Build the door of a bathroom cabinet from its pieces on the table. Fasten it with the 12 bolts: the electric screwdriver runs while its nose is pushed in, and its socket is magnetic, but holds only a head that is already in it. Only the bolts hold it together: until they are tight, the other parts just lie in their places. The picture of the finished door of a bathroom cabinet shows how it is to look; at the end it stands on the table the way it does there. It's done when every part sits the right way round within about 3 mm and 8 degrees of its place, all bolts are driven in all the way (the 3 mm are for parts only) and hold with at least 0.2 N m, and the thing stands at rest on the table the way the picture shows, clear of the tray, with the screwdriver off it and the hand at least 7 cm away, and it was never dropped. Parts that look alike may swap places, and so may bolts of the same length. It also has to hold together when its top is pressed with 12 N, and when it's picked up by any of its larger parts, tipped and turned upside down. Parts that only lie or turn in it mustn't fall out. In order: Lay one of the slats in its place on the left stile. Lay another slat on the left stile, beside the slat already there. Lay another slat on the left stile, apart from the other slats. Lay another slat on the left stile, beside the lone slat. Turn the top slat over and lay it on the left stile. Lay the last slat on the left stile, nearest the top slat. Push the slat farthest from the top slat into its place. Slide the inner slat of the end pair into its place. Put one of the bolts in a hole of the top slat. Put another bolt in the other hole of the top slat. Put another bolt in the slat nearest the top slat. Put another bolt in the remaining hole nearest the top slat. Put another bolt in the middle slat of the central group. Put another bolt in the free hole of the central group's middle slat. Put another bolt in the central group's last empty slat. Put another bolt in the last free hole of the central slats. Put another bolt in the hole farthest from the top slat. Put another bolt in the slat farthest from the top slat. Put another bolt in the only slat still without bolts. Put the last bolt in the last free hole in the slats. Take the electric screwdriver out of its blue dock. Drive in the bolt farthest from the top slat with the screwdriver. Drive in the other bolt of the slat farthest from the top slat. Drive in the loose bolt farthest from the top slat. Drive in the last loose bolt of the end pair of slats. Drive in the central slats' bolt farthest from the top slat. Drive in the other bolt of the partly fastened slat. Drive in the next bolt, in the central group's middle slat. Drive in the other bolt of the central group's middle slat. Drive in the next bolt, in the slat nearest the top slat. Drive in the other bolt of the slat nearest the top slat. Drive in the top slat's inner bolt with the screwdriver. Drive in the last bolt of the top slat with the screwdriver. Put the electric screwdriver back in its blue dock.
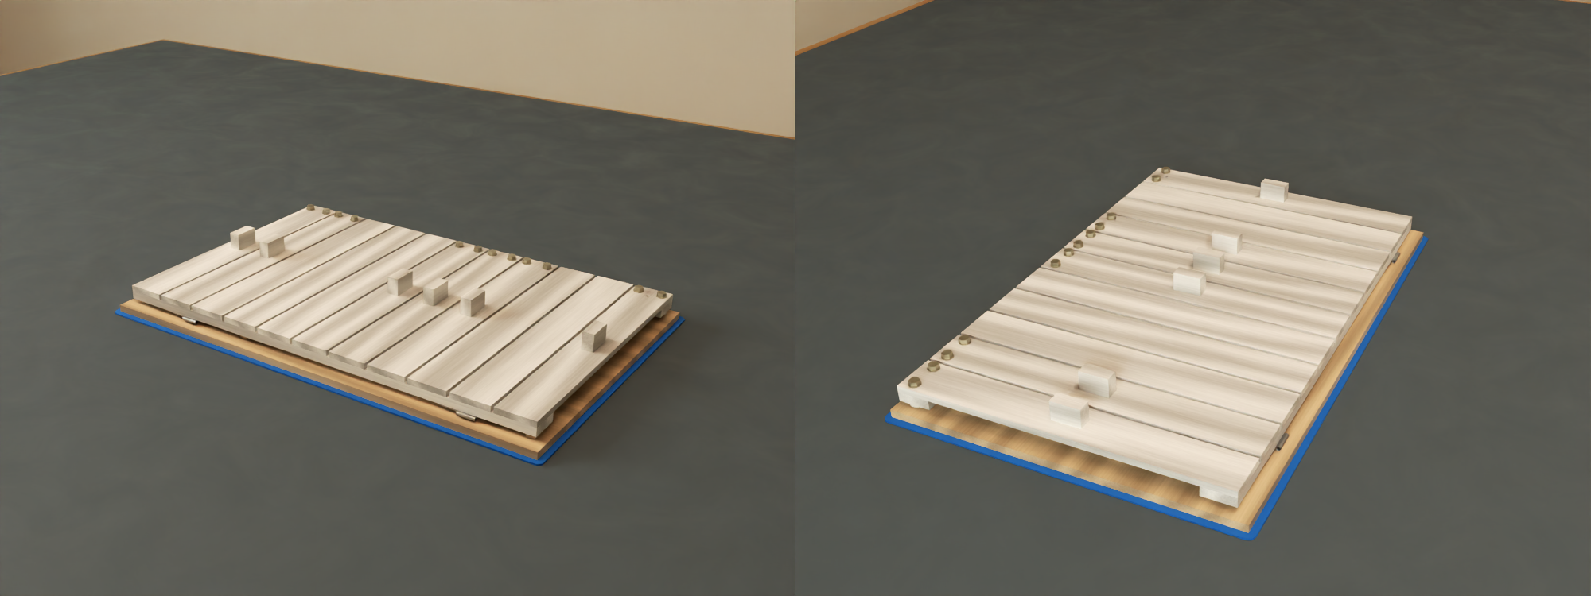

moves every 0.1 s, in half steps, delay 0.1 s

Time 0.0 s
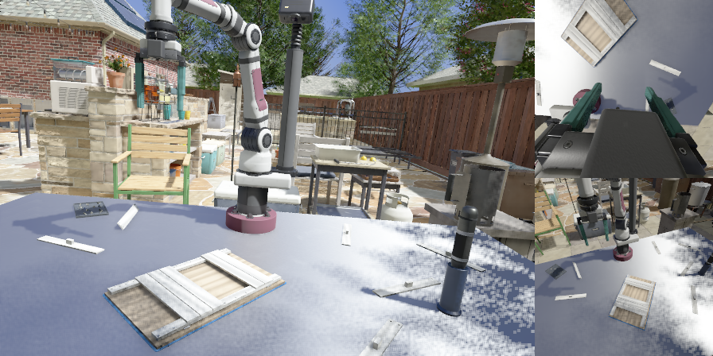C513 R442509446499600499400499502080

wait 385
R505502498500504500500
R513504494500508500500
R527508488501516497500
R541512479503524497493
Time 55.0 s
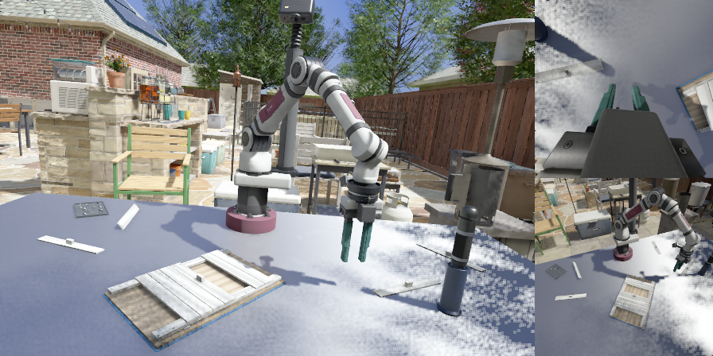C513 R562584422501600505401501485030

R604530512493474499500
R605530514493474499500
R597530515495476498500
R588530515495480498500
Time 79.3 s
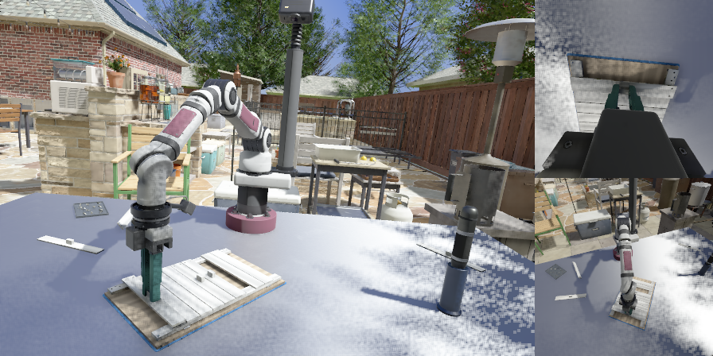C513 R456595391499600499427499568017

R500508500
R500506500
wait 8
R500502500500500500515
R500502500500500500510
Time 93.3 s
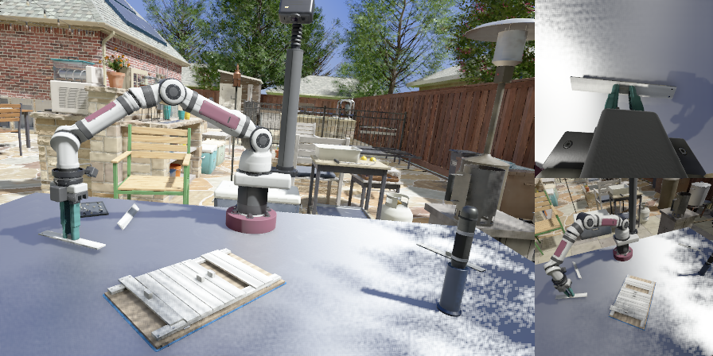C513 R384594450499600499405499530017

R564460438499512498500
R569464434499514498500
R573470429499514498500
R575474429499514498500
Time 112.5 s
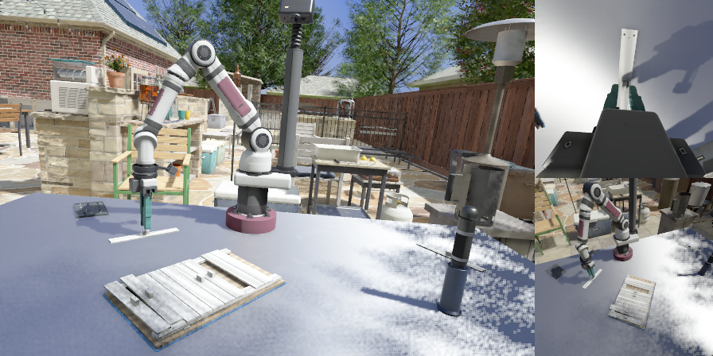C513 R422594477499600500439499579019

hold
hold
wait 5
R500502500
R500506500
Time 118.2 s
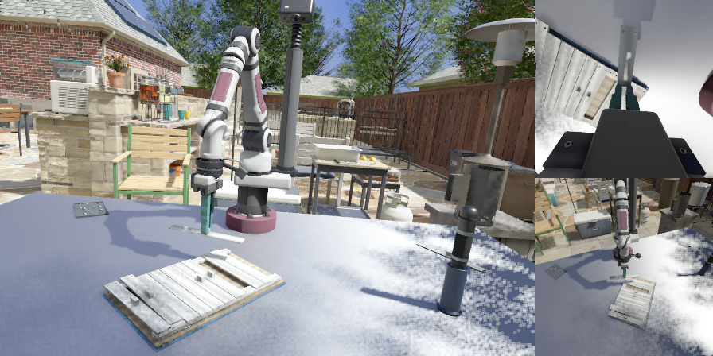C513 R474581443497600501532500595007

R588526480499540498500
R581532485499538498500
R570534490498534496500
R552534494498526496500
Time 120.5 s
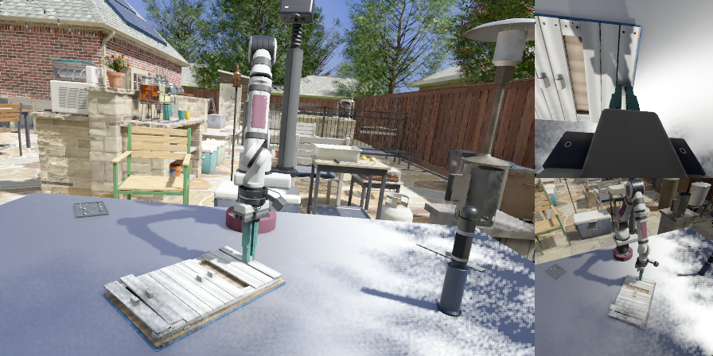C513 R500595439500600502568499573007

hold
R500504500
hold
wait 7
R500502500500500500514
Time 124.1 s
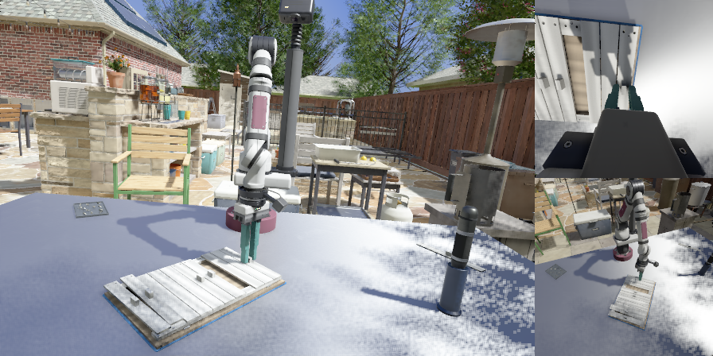C513 R500595438499600501568499573017

R527470507501492497504
R550464513501488497500
R567464518501484497503
R585470523500478496500
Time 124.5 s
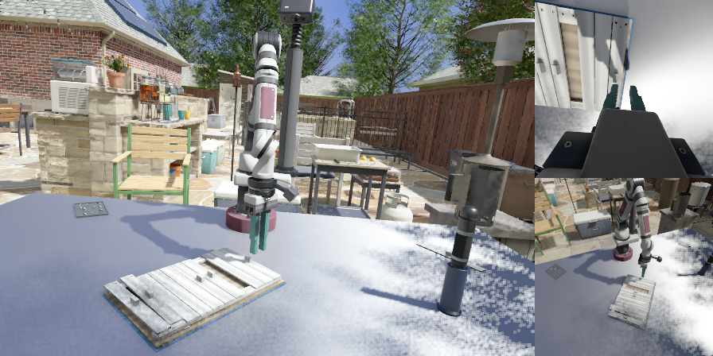C513 R507589440500600501563499577021

R597474524499476494500
R602480526501474493500
R603482528500474491503
R605484529500474491500
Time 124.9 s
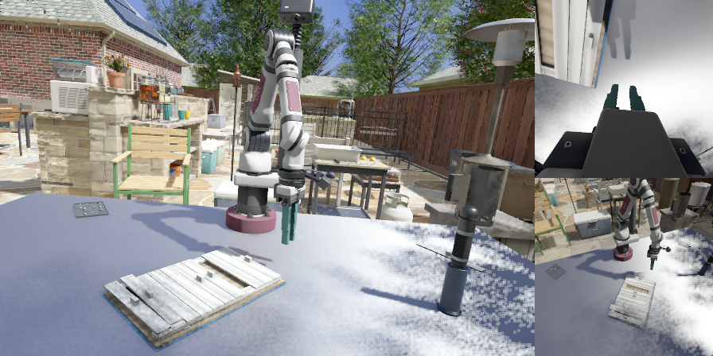C513 R526584445502600501549498587020

R605484529500474491500
R607488528502472490500
R607492528502472490503
R607494528501472493500
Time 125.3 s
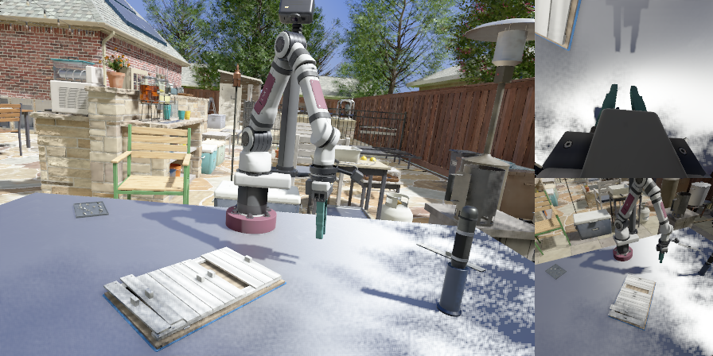C513 R547581451506600502531497595026

R605494527501474493500
R605496527500474491500
R606500527500474491504
R606502527500474491500
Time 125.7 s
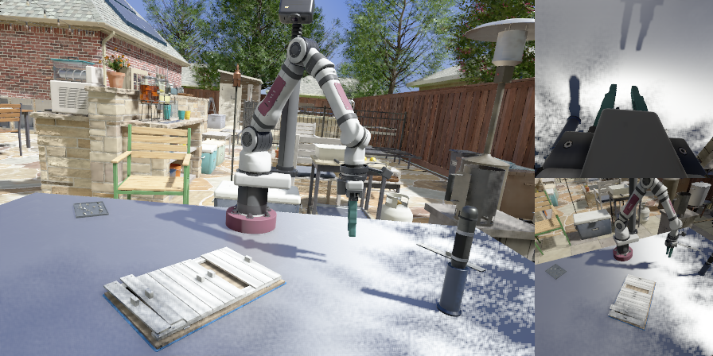C513 R568580456509600503513496599030

R605504527500472491500
R605506529500472491500
R607510528500472491500
R605512527500474491500
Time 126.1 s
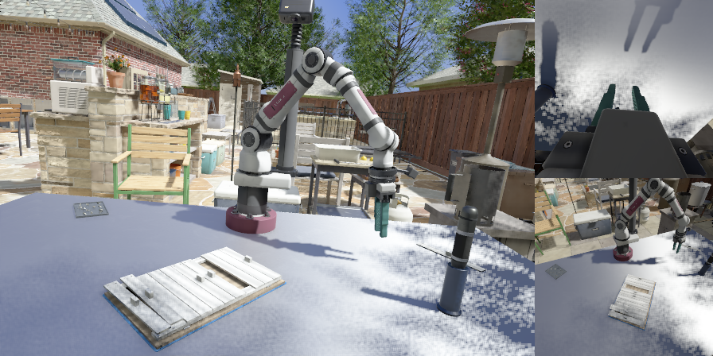C513 R589581462512599505494496600030

R605514527500474491500
R606516527500474491500
R605518527500474491500
R603522528500474491500
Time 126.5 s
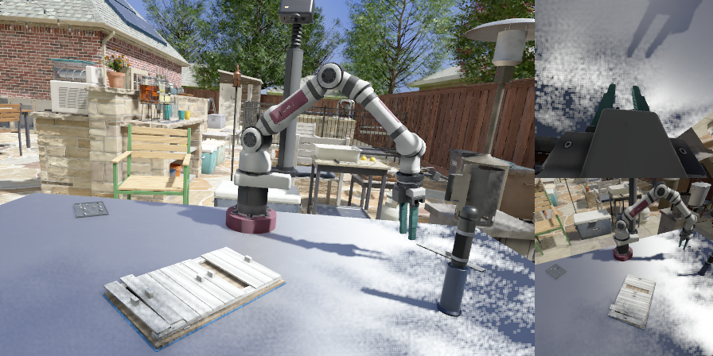C513 R611584467515599507475497597030

R603524528500474491500
R603526528499474492500
R600528527499474492500
R591528522500476491500
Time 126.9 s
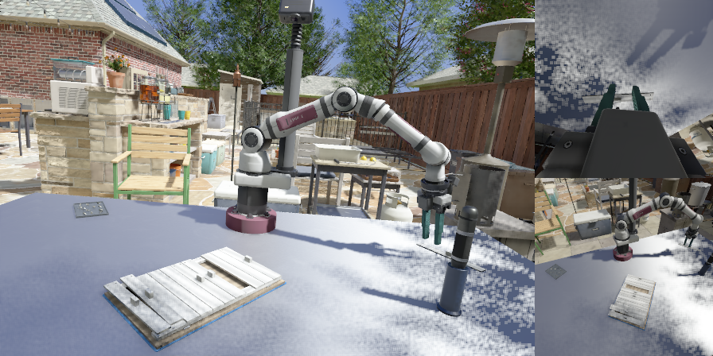C513 R631588473516598510458498591030

R578528517500480491500
R557522514499486494500
R538516511500492496500
R521508504500496496500
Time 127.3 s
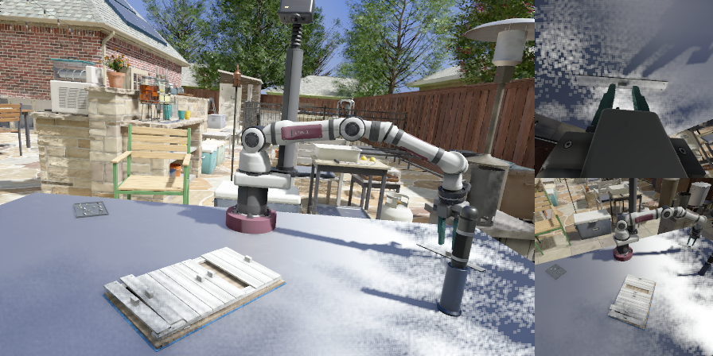C513 R645593477518598512447499585030

hold
hold
hold
hold
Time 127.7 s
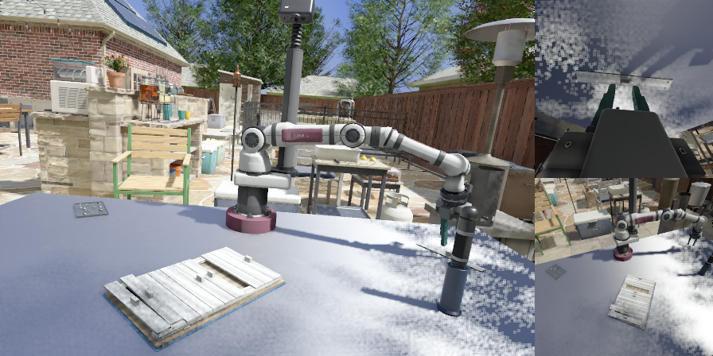C513 R646594477519597512446500584030

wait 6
R500504500
R500506500
R500510500
R500516500
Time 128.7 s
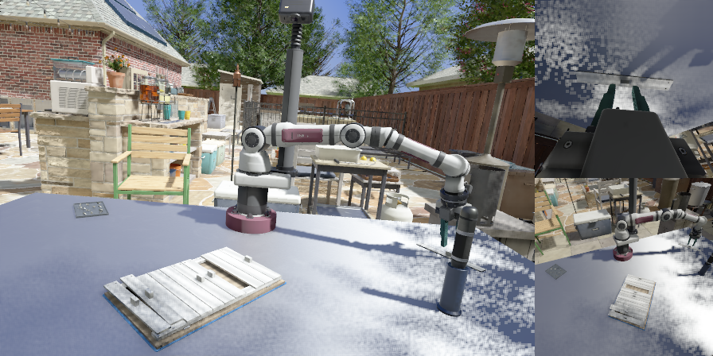C513 R646594477520597512446500584030

R498520501
R500518500500502500500
R500514500
R501510502
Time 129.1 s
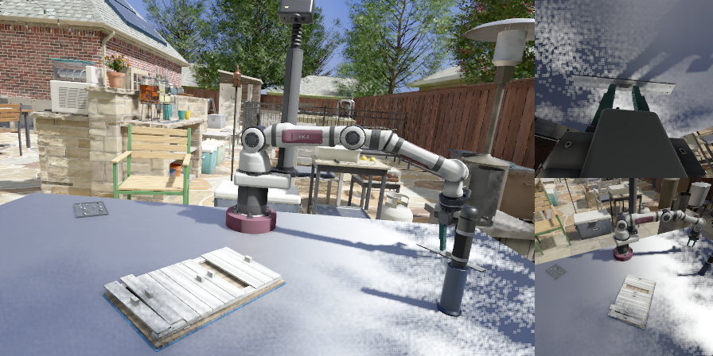C513 R646598477520597512446500584030

hold
hold
R500500500500500500470
hold
hold
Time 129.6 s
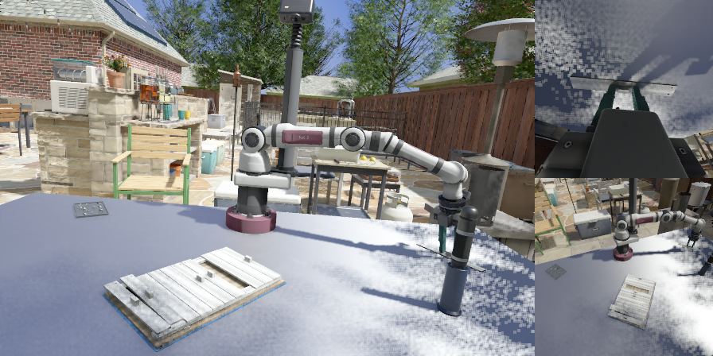C513 R646599477520597512447500585030

hold
hold
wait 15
R499498498
R497492499
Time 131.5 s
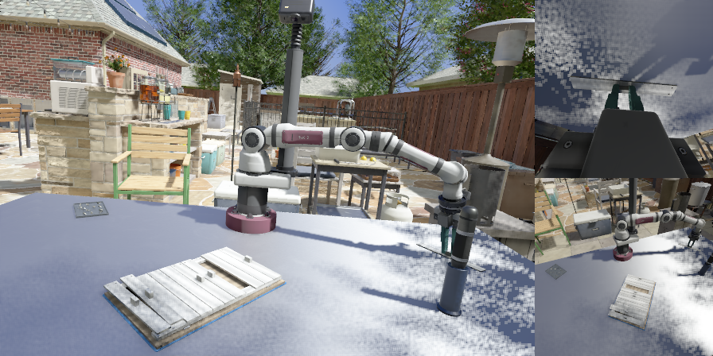C513 R646599477520597512447500585017

R493486499
R480476494
R463468486500498500500
R437466478500496500500
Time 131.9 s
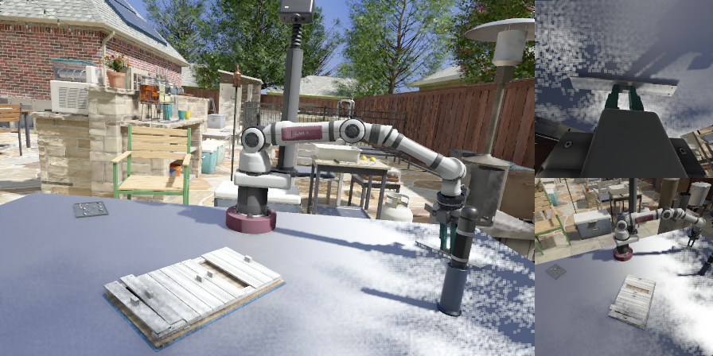C513 R644596476520597512447500585017

R418468474499496503500
R405470469500496504500
R399472467500494504500
R397474467502494504500
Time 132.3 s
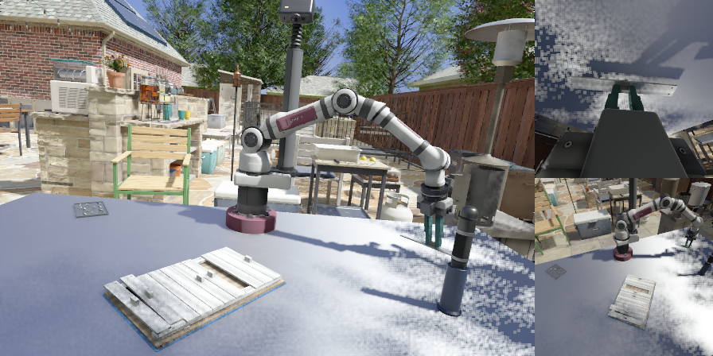C513 R627589470520597512444501583017

R397476467502494504500
R397478467502494504500
R395480466499494503500
R395482466
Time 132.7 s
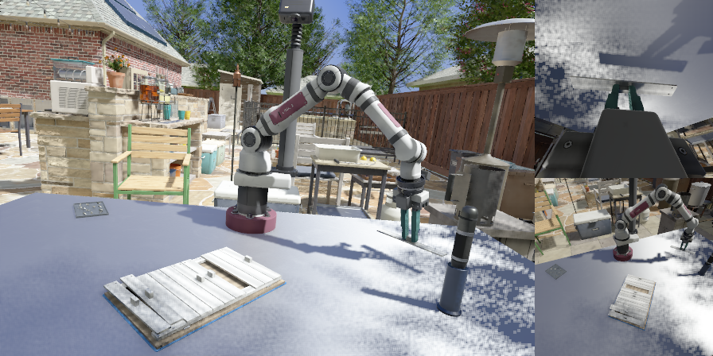C513 R606584464520597513441501581017

R395484466500494504500
R394486465502494504500
R396490464502494504500
R396492464
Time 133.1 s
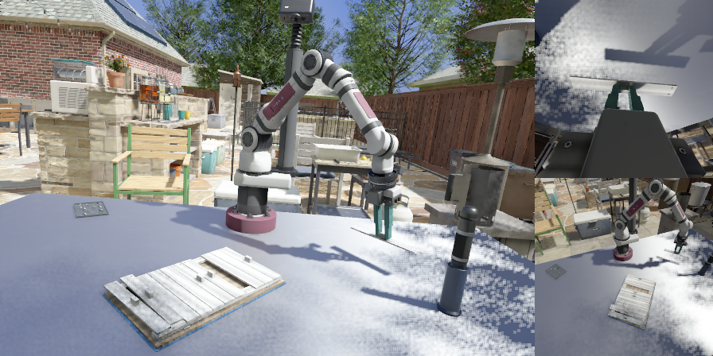C513 R585581456520597514439501579017

R397494466500494504500
R397496466499494503500
R397500466499494503500
R396500464499494503500
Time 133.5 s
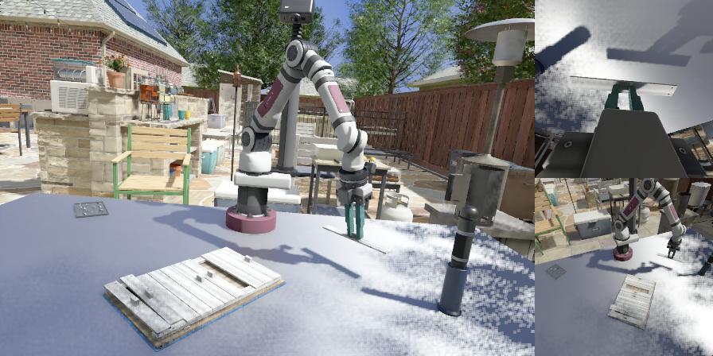C513 R564580449519597515436501577017

R396502464
R394504465500494504500
R394506465
R394506465499494503500
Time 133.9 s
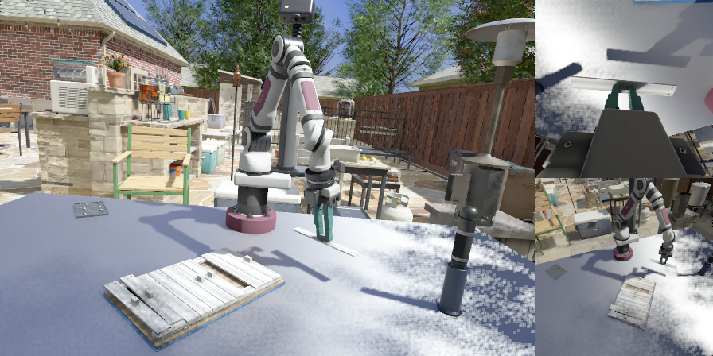C513 R543580442518597515433501575017

R396508464501494502500
R394512465
R393514463500496504500
R393516463499494503500
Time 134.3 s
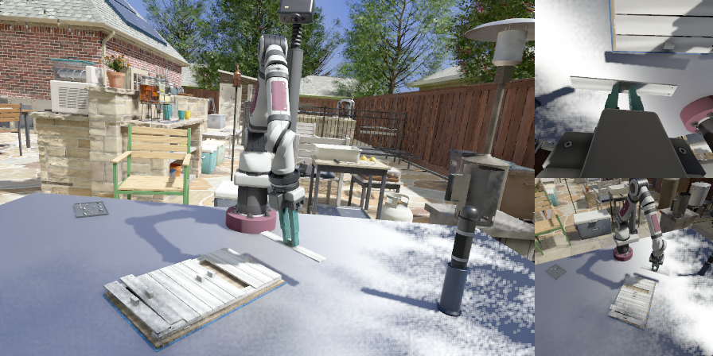C513 R522582435518597516431500573017

R395518462499494503500
R398518463499494503500
R400520464500494504500
R406524468
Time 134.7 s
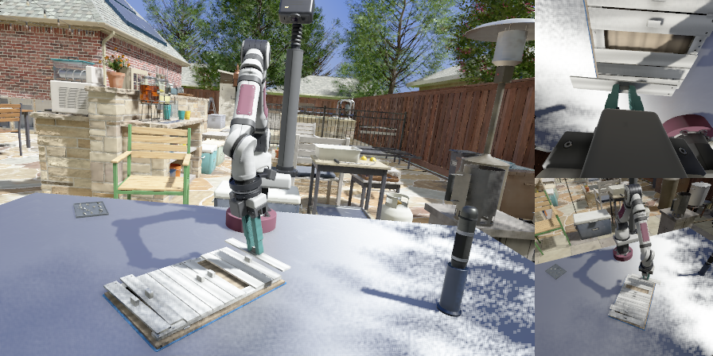C513 R501585428517597517428500570017

R417530472499496503500
R440530479
R460528485
R481522493499498503500
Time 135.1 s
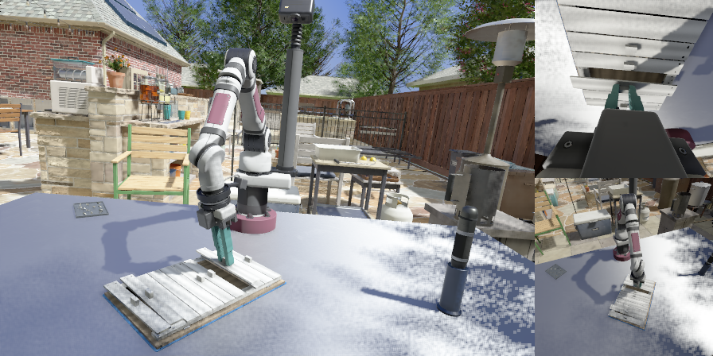C513 R487591423516597518427500568017

R492514497
hold
R500502500
hold
hold
